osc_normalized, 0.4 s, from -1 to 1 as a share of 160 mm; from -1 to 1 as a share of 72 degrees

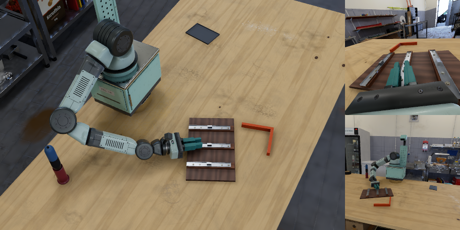R 403 -100 39, 74 66 -13, 66 -75 0, 14. Camera 917 -1001 1465, -37 53 -77, 86 51 -6

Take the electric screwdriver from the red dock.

[-0.013, -0.102, 0.178, -0.063, 0.070, 0.000, -0.14]
